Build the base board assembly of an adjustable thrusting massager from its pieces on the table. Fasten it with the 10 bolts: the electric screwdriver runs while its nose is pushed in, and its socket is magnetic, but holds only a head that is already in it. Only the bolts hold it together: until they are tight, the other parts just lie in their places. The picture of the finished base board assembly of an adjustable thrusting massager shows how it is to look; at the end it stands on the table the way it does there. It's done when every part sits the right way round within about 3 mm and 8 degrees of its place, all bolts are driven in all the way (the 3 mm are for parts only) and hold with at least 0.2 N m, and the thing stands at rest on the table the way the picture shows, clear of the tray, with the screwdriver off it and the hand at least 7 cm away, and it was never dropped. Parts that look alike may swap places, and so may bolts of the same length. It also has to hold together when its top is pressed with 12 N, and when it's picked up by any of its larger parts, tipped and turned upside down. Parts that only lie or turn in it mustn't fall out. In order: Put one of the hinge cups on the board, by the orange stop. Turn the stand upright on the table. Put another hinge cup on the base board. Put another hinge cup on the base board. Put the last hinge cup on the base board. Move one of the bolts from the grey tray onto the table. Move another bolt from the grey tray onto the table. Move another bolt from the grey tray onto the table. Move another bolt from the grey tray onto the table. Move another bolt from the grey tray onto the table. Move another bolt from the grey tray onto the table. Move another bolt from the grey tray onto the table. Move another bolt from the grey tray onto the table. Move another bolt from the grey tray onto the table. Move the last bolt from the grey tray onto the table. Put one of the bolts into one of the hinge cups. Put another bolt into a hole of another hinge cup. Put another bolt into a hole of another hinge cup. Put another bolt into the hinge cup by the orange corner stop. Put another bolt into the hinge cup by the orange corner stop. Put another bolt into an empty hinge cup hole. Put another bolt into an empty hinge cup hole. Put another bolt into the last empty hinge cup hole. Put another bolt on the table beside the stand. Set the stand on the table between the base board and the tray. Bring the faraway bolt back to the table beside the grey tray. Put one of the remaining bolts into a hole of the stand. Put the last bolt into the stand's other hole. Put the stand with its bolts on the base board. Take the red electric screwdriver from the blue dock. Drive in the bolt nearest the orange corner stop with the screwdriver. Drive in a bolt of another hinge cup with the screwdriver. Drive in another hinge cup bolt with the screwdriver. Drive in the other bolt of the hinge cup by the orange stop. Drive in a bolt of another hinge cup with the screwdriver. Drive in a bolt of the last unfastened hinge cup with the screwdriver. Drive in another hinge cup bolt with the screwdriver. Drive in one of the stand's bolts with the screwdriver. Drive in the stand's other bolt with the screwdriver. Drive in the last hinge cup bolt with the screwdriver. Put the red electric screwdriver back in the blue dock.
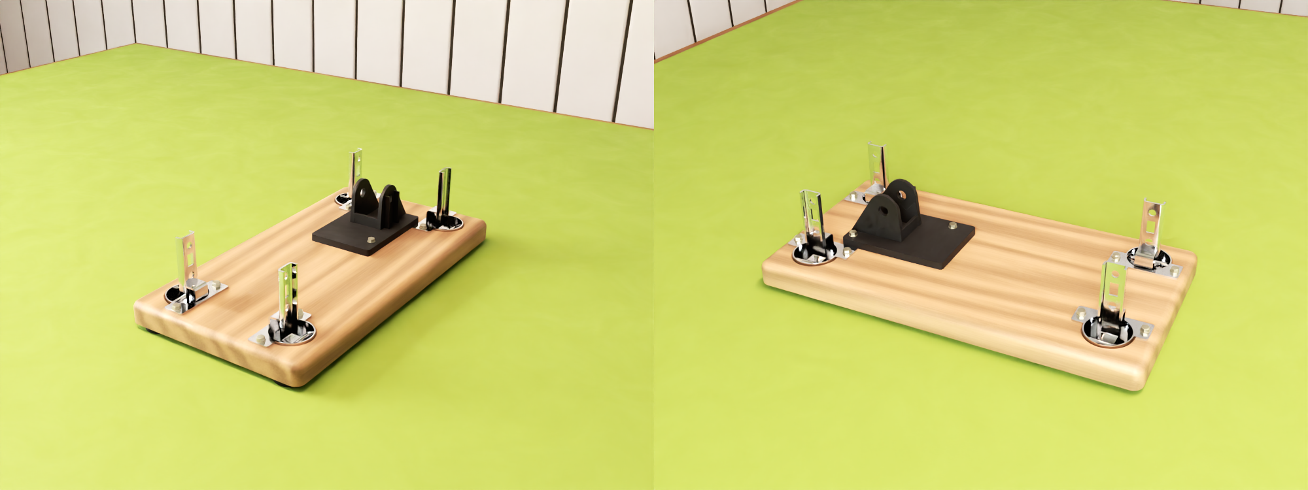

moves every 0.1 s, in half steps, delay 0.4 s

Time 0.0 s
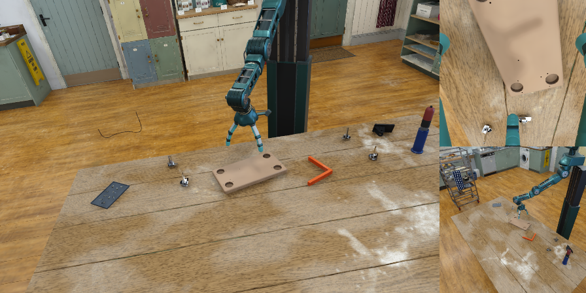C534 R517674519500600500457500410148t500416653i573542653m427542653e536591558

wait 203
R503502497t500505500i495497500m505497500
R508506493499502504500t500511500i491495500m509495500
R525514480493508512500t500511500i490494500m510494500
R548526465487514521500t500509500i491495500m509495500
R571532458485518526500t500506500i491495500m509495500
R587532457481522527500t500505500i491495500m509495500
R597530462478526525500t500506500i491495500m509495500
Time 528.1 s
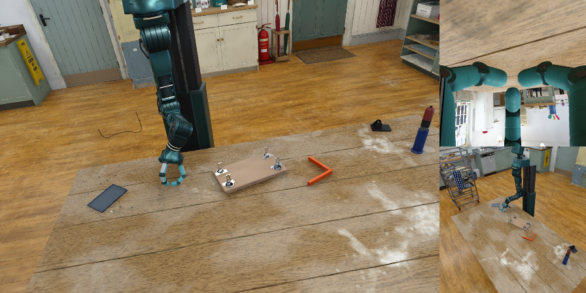C534 R431696480483576437573467440015t500484637i513508637m486508636e431651568

R431516479545458530500
R433516480546458522500
R436516482548458515500
R442516482547460504500
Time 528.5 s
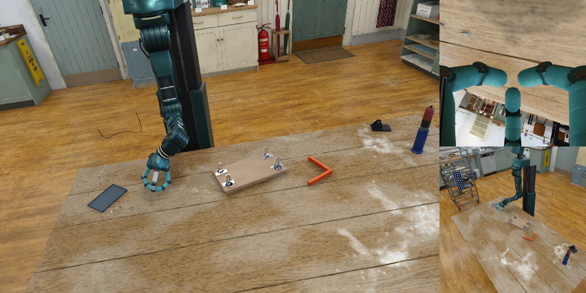C534 R415699477471582450592508461015t500484637i513508637m486508636e434652564

R449520482547462496500
R462520484536472495500
R478518490522484496500
R493512496510494497500
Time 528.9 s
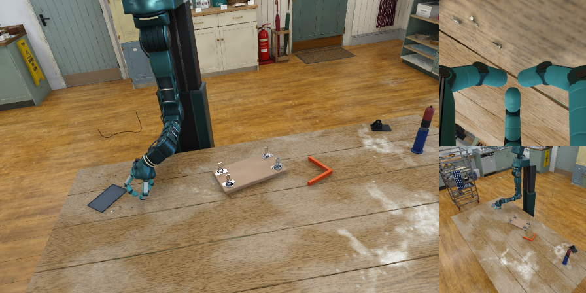C534 R400703475470591472595531499015t500484637i513508637m486508636e436652557

R499508498
hold
hold
R500500500500500500500
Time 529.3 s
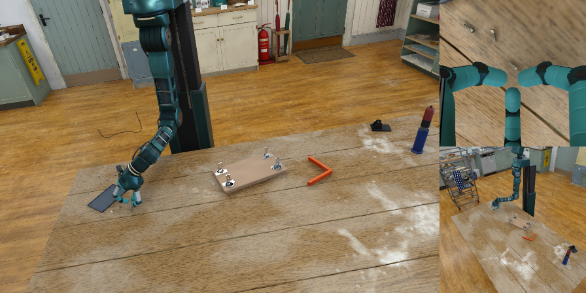C534 R392707472477597492593525526015t500484637i513508637m486508636e435652546

hold
hold
hold
hold
hold
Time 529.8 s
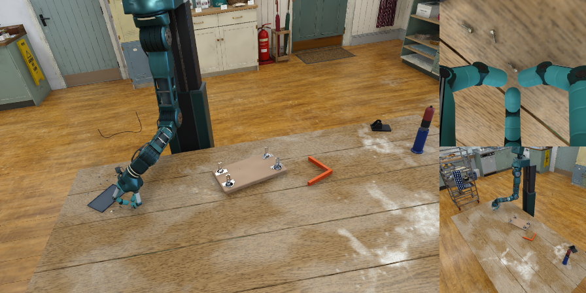C534 R392708472477597493593524527015t500484637i513508637m486508636e435652545

hold
R500504500
R496512501
R494518502
R494520500
R494520502500502500500
R496516501
R500510500
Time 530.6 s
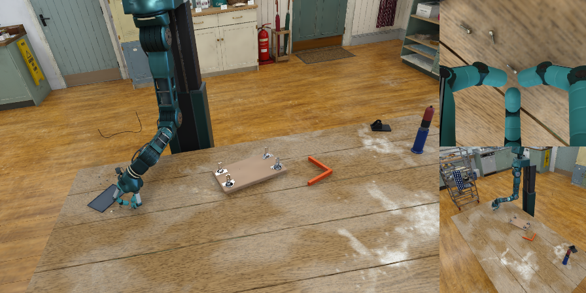C534 R392709472477597493593524527015t500484637i513508637m486508636e435652545

R502506499
R500504500
R500502500
Rt500505500i496498500m504498500
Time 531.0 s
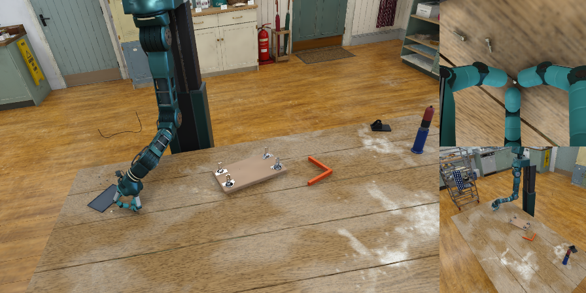C534 R390714473477597494594524526015t500484637i513508637m486508636e434652545

Rt500506500
Ri496498500m504498500
R500502500t500505500i496498500m504498500
Rt500505500i496498500m504498500
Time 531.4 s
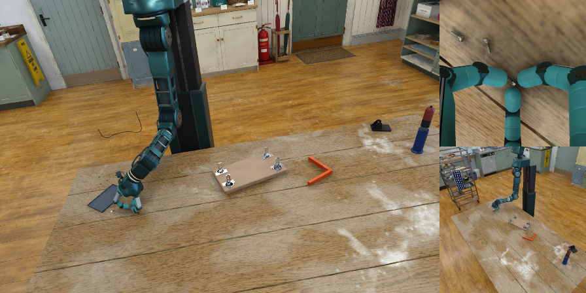C534 R390714473477597494594524526015t500484637i513508636m487508636e434652545

Ri496498500m502499500
Rt500499500i499499499
Rt500501499i496498497m504498497
Rt500502498i494497495m506497495
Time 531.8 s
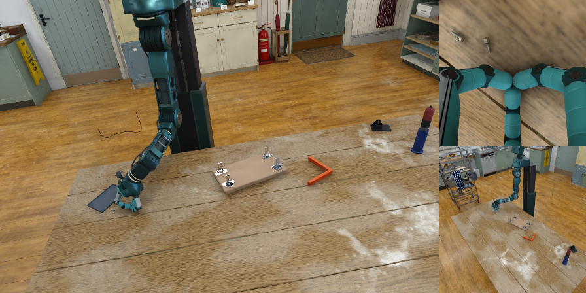C534 R390714472477597493593524526003t500491636i509505637m491505637e434652545

Ri495497496m505497496
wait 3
Ri495497496
hold
R498500501t500501500
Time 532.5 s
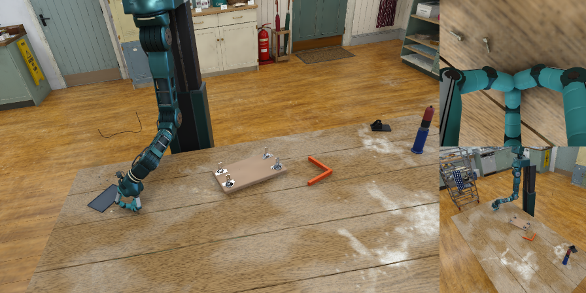C534 R391714473477597493594524526001t500493635i508505637m491505636e434652545

R498496499i496498497m504498497
R498490499t500500501
R496480499i497498498m503498498
R487476504501500496500t500500499i498499498
R466478506503500491500m502499498
R450482507504500486500
R440486508504500484500i499499499m501499499
